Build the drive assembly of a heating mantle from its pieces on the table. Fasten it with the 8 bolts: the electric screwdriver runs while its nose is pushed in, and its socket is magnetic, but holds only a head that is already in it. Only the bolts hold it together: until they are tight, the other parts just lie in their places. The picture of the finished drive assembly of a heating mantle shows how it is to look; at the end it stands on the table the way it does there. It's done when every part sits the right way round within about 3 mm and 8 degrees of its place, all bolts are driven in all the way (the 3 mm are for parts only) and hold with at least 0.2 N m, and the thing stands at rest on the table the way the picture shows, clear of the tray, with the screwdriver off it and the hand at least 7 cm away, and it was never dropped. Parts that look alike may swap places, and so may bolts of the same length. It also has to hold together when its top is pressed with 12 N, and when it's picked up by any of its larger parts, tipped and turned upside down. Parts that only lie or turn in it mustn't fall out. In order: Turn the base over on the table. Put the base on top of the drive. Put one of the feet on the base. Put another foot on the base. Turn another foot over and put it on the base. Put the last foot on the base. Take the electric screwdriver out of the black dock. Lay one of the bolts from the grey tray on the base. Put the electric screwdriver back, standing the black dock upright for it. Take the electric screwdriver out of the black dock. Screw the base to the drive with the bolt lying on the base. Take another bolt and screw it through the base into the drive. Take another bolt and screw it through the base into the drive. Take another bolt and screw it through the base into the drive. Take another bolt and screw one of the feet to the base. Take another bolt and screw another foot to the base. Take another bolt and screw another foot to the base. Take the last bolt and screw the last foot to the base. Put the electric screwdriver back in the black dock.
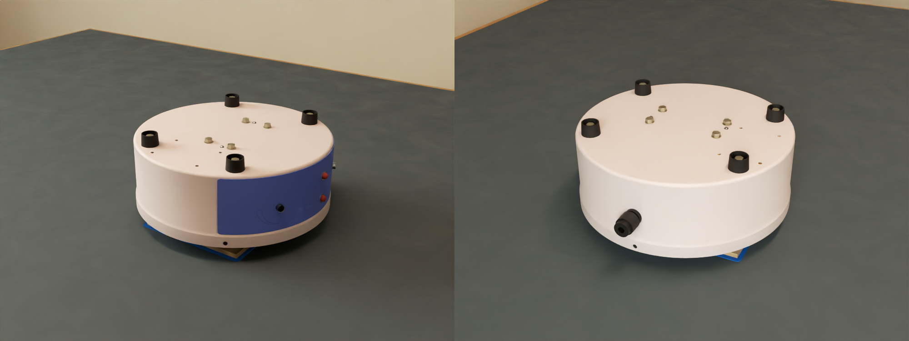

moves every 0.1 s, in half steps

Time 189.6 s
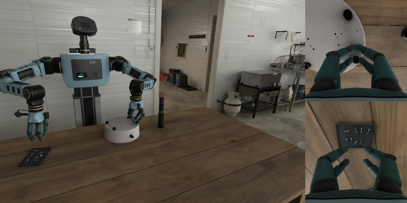C517 R366604451492600497482501598036t519474631i519526631m481526631r481474631e302545490 L478606509494599509589501545000t519506630i519494630m481486631r481514631e497559578

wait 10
L500500502
L499504504
L499506504
L499506504
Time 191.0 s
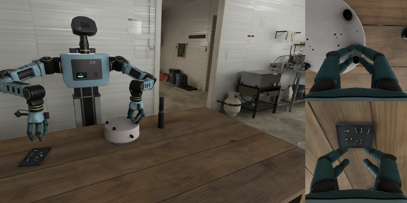C517 R366604451492600497481501598036t519474631i519526631m481526631r481474631e302545490 L478607510494599509589501545000t519506630i519494630m481486631r481514631e497559578

L500504502
hold
Lt500498499i500504498m500507497r500493497
Lt500505500i500496500m500502499r500499499
Lt500512501i500488501m500496500r500504500
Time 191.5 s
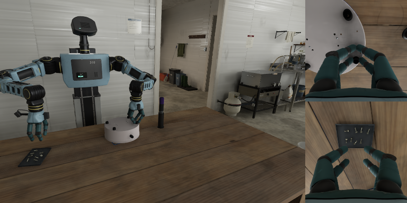C517 R366604451492600497481501598036t519474631i519526631m481526631r481474631e302545490 L478607509495599509589501545000t519509630i519492630m481486631r481515631e497559578

Lt500513501i500487501m500494500r500506500
Lm500493501r500506500
Lt500504500m500493501r500504500
Lr500501500
Lm500494501
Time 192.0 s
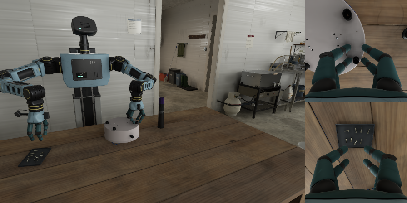C517 R366604451492600497481501598036t519474631i519526631m481526631r481474631e302545490 L478607509494599509589501546023t519520631i519481631m481482630r481521631e497559578

Lt500501500i500498500m500493501r500501500
hold
Lm500494501r500501500
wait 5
Lm500497501
hold
hold
Lm500498502
hold
hold
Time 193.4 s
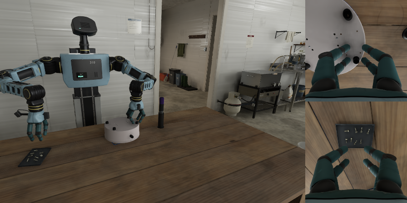C517 R366604451492600497481501598036t519474631i519526631m481526631r481474631e302545490 L478607509494599509589501546026t519521631i519479631m481478631r481521631e497559578

Lm500498501
hold
hold
hold
Lm500498500
hold
hold
hold
Lm500499501
hold
hold
Lm500499500
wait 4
L499494504m500500501
L499486504
L501474504
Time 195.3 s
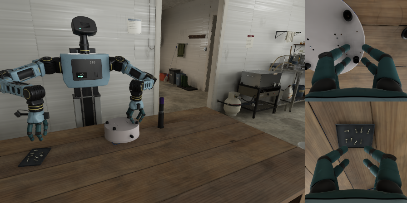C517 R366604451492600497481501598036t519474631i519526631m481526631r481474631e302545490 L478606510495599509589501545026t519521631i519479631m481478632r481521631e497559578

L502464502m500501500
L507458507500498500500m500501499e512472500
L515454515500496498500
L528444526500492498500e526454521
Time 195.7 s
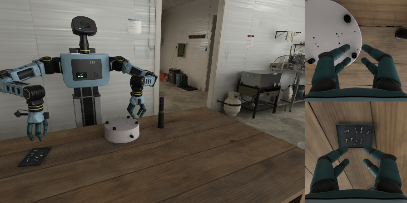C517 R366604451492600497481501598036t519474631i519526631m481526631r481474631e302545490 L479599511495599509589500546026t519521631i519479631m481479631r481521631e499555579

L538430536498488498500t500501500m500499500e530446532
L550420544498484498500
L559420552496482497500t500504500i500496500m500496500r500504500
L564424557496474497500t500504500i500495500m500495500
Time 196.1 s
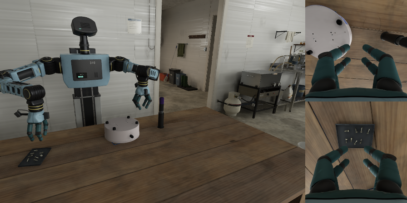C517 R366604451492600497481501598036t519474631i519526631m481526631r481474631e302546490 L488587517496600507584500554028t519522631i519478631m481478631r481522631e504546586

L568430560495468495500m500496500r500504500
L572436561495460495500t500506500i500494500m500494500r500506500
L578442562495458493500t500504500i500496500m500496500r500504500
L581456565495460495500t500507500i500493500m500493500r500507500
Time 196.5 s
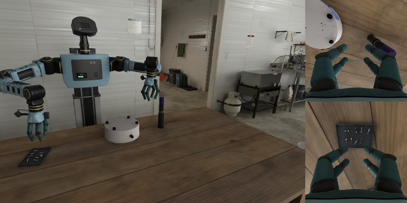C517 R366604451492600497481501598036t519474631i519526631m481526631r481474631e302546490 L502574529498600502568500573041t519529631i519472631m481472631r481528631e507540599

L582470569495466495500
L580486569494474497500
L573496565496482497500
L555504552498490498500
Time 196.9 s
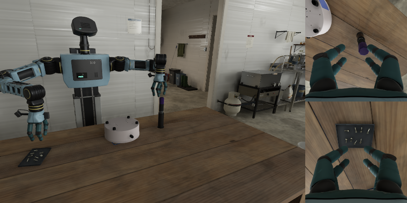C517 R366604451492600497481501598036t519474631i519526631m481526631r481474631e302546490 L516572540500600498556501583049t519533631i519467631m481467631r481532631e507536613

L538508536500494498500
L519506520
hold
L499500504
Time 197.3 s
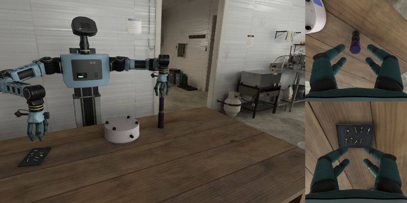C517 R366604451492600497481501598036t519474631i519526631m481526631r481474631e302546490 L520573544500600499555501584049t519533631i519467631m481467631r481533631e506534617

hold
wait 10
L498502502500498500500t500499500i500502500m500502500r500498500
L496516499500488500500t500495499i500507499m500507499r500493499
L496532499500480500500t500494498i500510498m500509498r500490498
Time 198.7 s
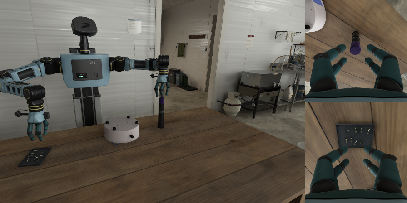C517 R366604451492600497481501598036t519474631i519526631m481526631r481474631e302546490 L520574543500600499551501586043t519530631i519470631m481471631r481529631e506534617

L496550499500478500500t500493498i500509498m500509498r500491498
L498560502500482500500t500500501i500499501m500499501r500501501
L497568504498486500500i500496501r500504501
L497572504498490500500t500501501i500500501m500499501r500501501
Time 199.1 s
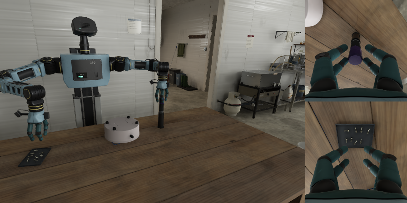C517 R366604451492600497481501598036t519474631i519526631m481526631r481474631e302546490 L519586543500600499541501591039t519529631i519473631m481473631r481527631e506535618

L496574501t500496499i500507499m500506499r500493499
L496568499t500495499i500509499m500508499r500491499
L498552500t500495499i500508498m500508498r500491498
L500534502t500495499i500507498m500507498r500493498
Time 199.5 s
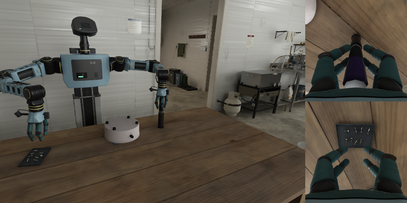C517 R366604451492600497481501598036t519474631i519526631m481526631r481474631e302546490 L519597543500600499540501592026t519523630i519481630m481480630r481518630e505537618

L500516502t500500501i500496501m500497501r500505501
hold
hold
L498498502r500503501
hold
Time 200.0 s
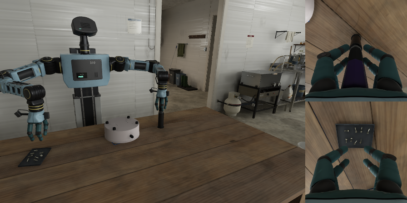C517 R366604451492600497481501598036t519474631i519526631m481526631r481474631e302546490 L519598543500600499540501592030t519524631i519477631m481477631r481523631e505537618

Lt500499500i500501500m500501500r500499500
L498500500t500497499i500504499m500504499r500496499
L500502498500498498500t500494498i500508498m500508498r500491498
L500504498
L500506500t500496499i500507498m500506498r500493498
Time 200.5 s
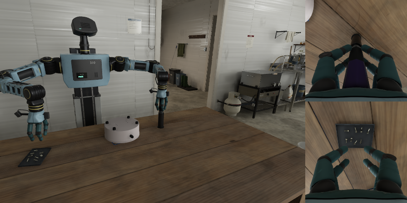C517 R366604451492600497481501598036t519474631i519526631m481526631r481474631e302546490 L519599543501600499539501592019t519519629i519483629m481483629r481517629e505538618

L498506502500500500500t500497500i500505499m500505499
L498506502t500497500r500497499
L498506502t500503501i500494502m500495502r500506502
L498506502t500504502i500492503m500493503r500507503
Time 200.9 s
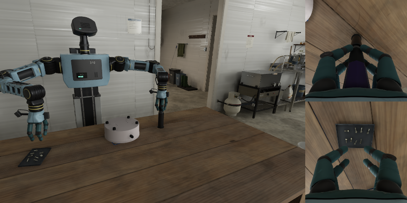C517 R366604451492600497481501598036t519474631i519526631m481526631r481474631e302546490 L519600543501600499540501592018t519518630i519484630m481484629r481517630e505538618

L500498502i500492503m500492503r500508503
Li500497501m500497501r500503501
hold
Li500501500r500499500
hold
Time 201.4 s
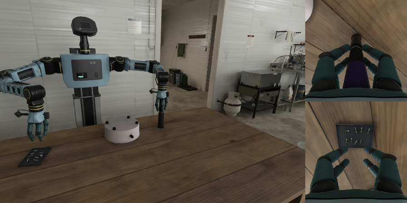C517 R366604451492600497481501598036t519474631i519526631m481526631r481474631e302546490 L520600543501600499540501592025t519521631i519479631m481480631r481521631e505538618

Li500501500r500499500
Lt500496500i500504500m500504500r500496500
Lt500494500i500506500m500505500r500494500
Lt500494500i500506500m500505500
Lt500494500i500506500m500505500r500494500
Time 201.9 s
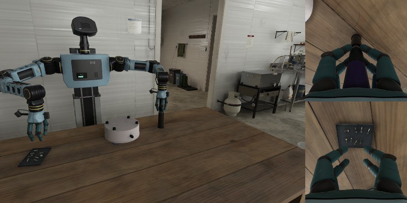C517 R366604451492600497481501598036t519474631i519526631m481526631r481474631e302546490 L519600543501600499540501592015t519516632i519484631m481484631r481516631e505538618

Lt500494500i500506500m500505500r500494500
Lt500493500i500506500m500505500r500494500
Lt500493499i500507499m500506500r500493499
Lt500492499i500508499m500506500r500493499
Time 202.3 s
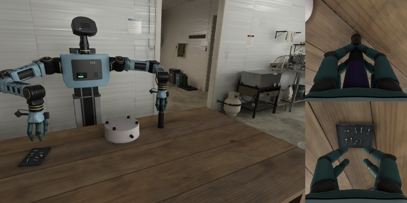C517 R366604451492600497481501598036t519474631i519526631m481526631r481474631e302546490 L519599543501600499540501592007t519511632i519488632m481487632r481512632e505538618

Li500508499m500507499r500492499
Lm500508499r500492499
Lt500493497i500510496m500509497r500491497
Lt499483492i500523488m500523489r500478489
